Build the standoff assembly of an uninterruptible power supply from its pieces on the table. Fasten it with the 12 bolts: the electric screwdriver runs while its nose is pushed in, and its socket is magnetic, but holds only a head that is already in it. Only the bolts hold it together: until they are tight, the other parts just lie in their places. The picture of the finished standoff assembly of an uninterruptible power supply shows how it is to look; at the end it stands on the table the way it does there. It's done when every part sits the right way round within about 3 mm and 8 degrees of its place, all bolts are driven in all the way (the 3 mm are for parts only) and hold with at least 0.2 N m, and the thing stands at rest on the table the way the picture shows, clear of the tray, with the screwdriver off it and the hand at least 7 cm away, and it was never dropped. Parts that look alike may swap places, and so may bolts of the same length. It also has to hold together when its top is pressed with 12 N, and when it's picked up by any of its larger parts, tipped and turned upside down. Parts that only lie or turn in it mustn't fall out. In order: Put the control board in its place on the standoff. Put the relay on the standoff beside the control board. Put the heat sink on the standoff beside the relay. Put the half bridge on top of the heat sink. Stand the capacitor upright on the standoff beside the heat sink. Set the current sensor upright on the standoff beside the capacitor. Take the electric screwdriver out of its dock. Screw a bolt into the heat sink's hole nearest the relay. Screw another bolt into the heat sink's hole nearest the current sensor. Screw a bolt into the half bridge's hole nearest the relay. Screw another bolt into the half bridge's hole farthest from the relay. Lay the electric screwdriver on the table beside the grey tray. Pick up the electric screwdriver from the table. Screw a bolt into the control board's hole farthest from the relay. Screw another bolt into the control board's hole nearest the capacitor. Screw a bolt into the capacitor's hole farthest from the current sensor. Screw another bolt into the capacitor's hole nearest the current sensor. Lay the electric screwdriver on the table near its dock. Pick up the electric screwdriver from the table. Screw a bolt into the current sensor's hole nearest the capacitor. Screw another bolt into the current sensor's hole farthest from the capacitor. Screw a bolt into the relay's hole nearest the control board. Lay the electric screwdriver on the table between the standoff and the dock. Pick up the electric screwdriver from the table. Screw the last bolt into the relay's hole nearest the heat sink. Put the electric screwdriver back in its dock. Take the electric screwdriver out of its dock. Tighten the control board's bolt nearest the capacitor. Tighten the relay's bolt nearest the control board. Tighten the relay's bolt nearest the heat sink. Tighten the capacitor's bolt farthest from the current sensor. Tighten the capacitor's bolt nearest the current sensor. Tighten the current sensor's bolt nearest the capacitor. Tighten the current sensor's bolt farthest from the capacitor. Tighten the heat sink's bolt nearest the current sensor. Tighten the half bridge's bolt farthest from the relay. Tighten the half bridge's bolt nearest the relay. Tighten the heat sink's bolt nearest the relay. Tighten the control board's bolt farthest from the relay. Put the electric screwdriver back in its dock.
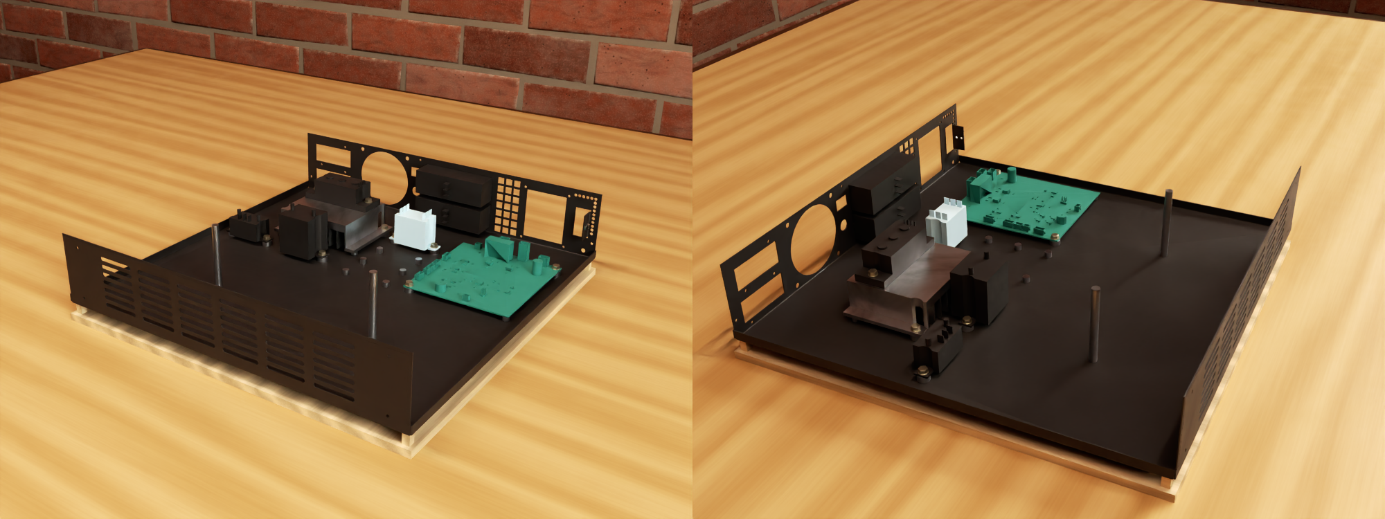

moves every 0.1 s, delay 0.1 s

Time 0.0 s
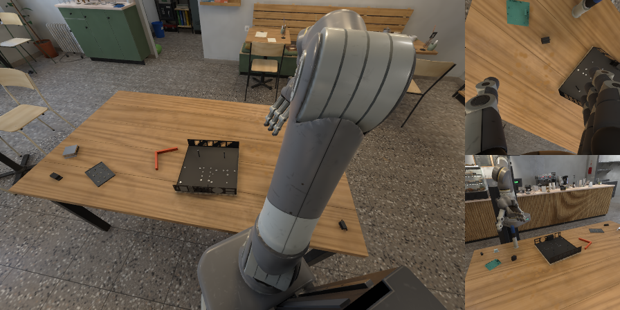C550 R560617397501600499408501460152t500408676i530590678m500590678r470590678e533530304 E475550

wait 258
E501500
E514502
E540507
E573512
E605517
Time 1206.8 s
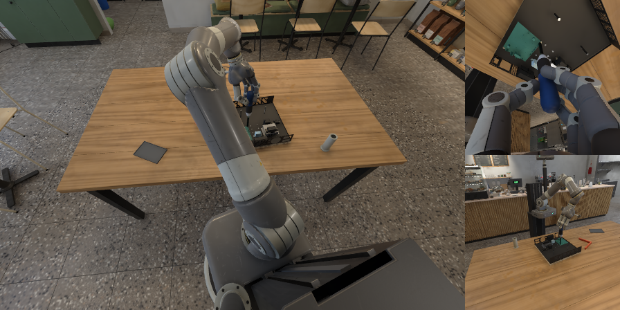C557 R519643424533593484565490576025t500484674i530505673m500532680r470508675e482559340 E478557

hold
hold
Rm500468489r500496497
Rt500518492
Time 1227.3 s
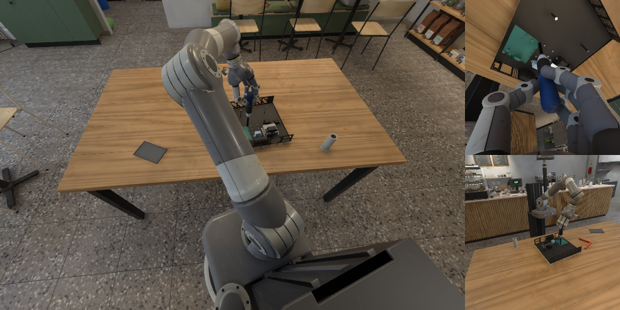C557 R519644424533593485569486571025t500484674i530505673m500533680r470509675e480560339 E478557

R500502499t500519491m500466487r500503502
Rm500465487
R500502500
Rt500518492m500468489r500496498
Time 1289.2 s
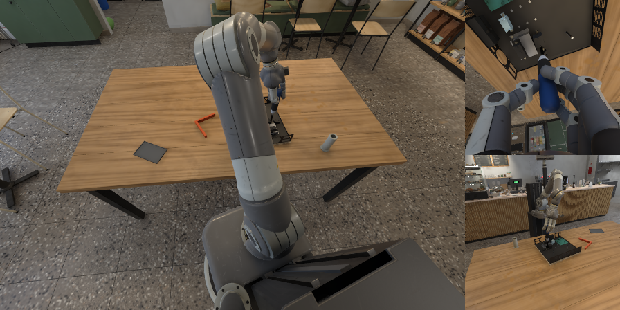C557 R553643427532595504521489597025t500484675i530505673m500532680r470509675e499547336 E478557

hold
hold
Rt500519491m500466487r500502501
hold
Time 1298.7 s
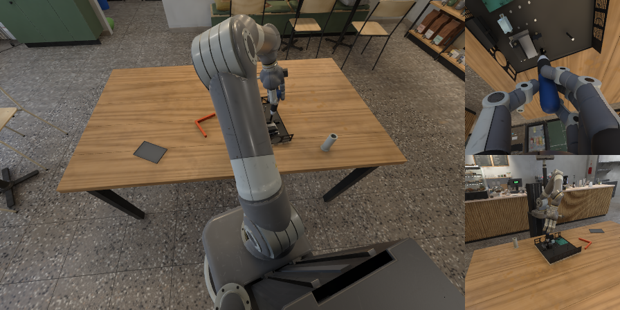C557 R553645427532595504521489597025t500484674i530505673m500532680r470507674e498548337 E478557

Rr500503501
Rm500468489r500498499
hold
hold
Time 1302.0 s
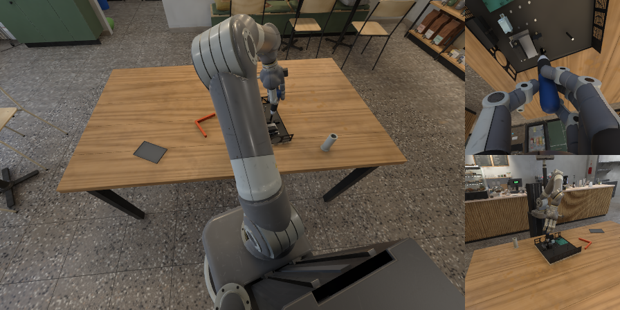C557 R553644427532595504521489597025t500484675i530505673m500532680r470507674e498548337 E478557

R502486500
R503478500
R501474501m500468489r500498499
R500469502
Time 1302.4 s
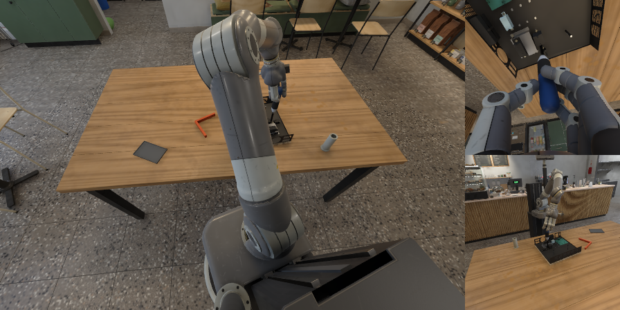C557 R554639427532595504521489597025t500483675i530505673m500532680r470508675e499547335 E478557

R499465501
R500465500
R500468500500500499500m500466488r500502501
R501478501500501498500
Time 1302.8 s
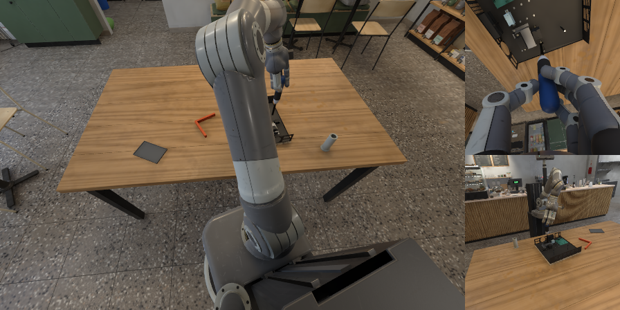C557 R554625427532595504521489597025t500483675i530505673m500532680r470506674e501544332 E478557

R502490502500501498500m500468489r500499499
R502504502499501498500
R503516501500501497500
R501524501m500466487r500502501
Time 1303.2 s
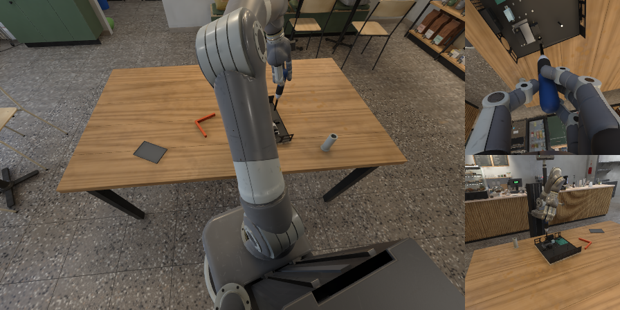C557 R555621428535594503522489597025t500483675i530505673m500532680r470506674e500545333 E478557

R499527500r500503502
R500525500
R500521500m500468489r500498499
R499514499
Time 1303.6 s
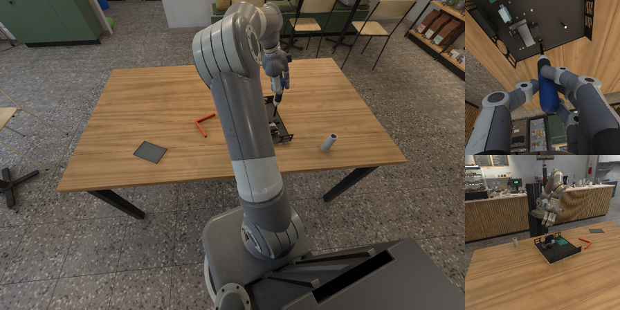C557 R555632428536593503522488597025t500483675i530505673m500532680r470509675e499546335 E478557

R499508499500500500500
R499504500
R500501500m500466487r500502501
hold
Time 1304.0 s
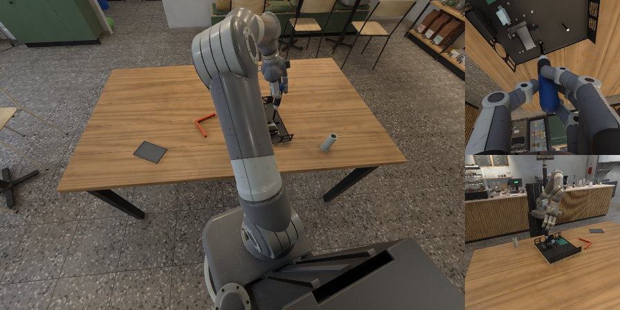C557 R555637428536593503522488597025t500483675i530505673m500532680r470507674e498548336 E478557

hold
Rm500468489r500498499
hold
hold
hold
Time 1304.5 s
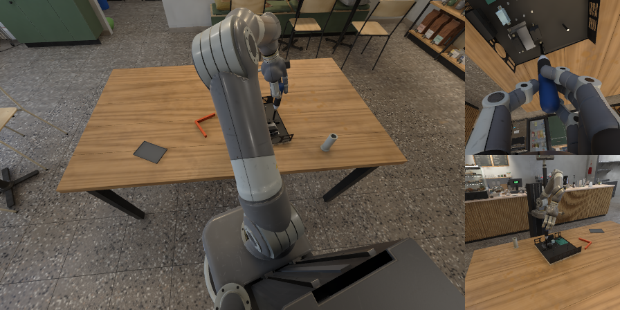C557 R555637428536593503522488597025t500483675i530505673m500532680r470507674e498548336 E478557

Rm500466487r500502501
hold
hold
Rm500468489r500498499
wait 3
Rm500466487r500502501
hold
Rt500519491r500503501
Rt500518492m500468489r500498499
R499500499
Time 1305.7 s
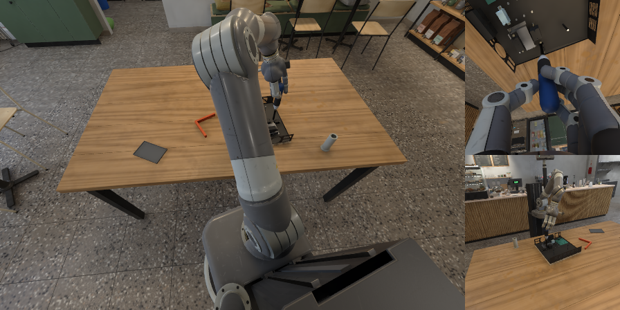C557 R555637428536593503522488597025t500483675i530505673m500532680r470508675e498548336 E478557

R499503499
R500506499
R501510500t500519491m500466487r500502501
R502511500
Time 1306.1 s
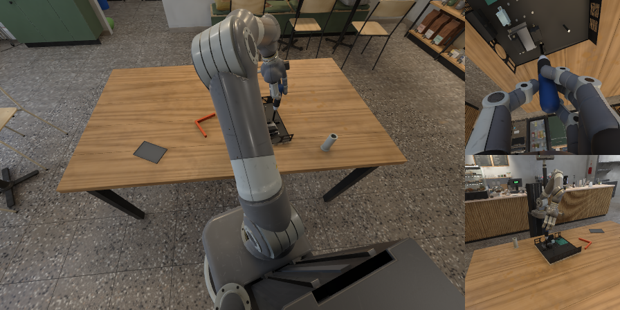C557 R555639428536593503522488597025t500483675i530505673m500532680r470506674e498548336 E478557

R503508500r500503501
R504504500t500518492m500468489r500498499
R503502500
R501502500
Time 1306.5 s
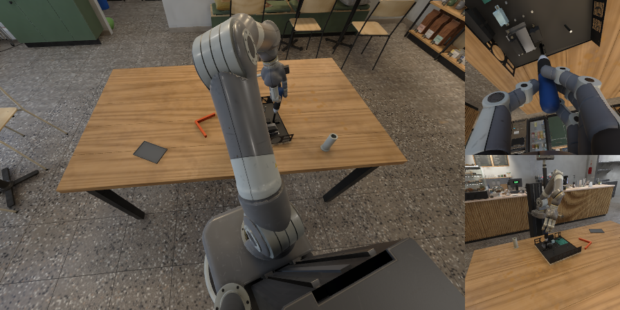C557 R556643428536593503522488597025t500483675i530505673m500532680r470508674e498549338 E478557

R500502499m500466488r500502501
R500502499t500519491
hold
Rt500518492m500468489r500498499
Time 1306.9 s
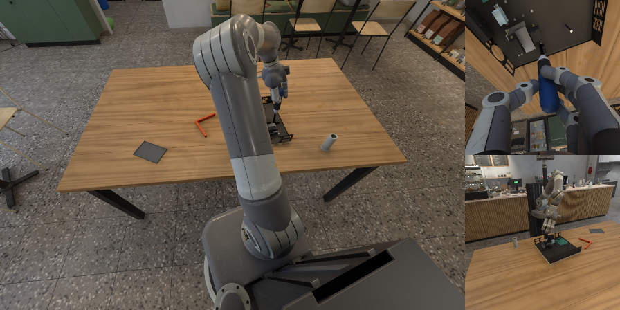C557 R556643428536593503522488597025t500484675i530505673m500532680r470508675e498549338 E478557

R500502500
hold
Rm500466488r500501501
hold
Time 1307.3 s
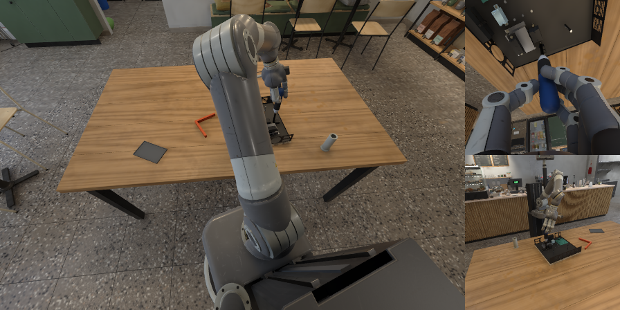C557 R556643428536593504522488597025t500484675i530505673m500532680r470507674e498549338 E478557

Rr500502501
Rm500468489r500498499
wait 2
Rm500466488r500502501
hold
